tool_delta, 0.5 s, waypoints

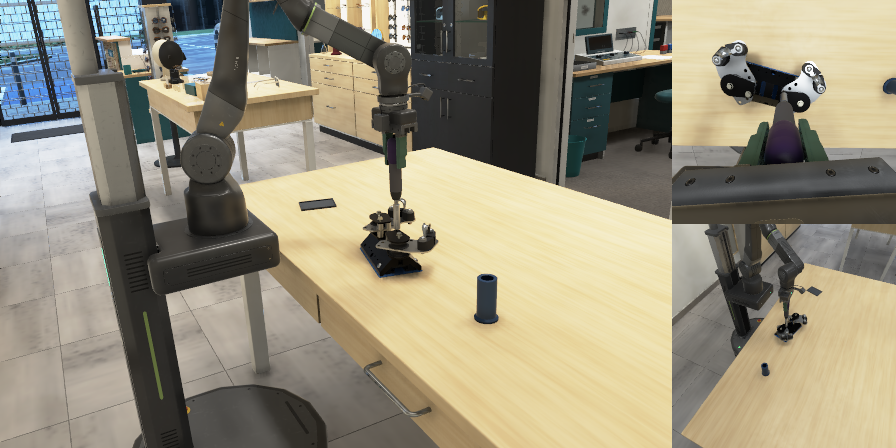R 113 357 1342, 0 100 0, 54 0 -84, 35. Base. Camera 619, -2 35 94, 100 7 0

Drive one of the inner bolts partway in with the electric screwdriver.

R500500505500500500490
